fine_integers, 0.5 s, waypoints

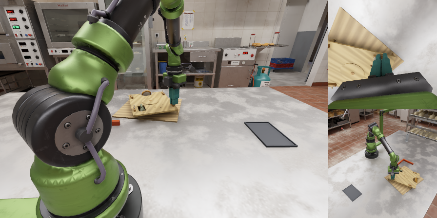R 450 -184 58, 1 0 -100, -77 -63 0, 6. Camera -174 -122 314, 90 -2 -43, -3 -100 -1
44963,-18416,5825,28374,-13458,108,631

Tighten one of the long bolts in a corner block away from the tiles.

44960,-18424,5821,28385,-13470,121,694
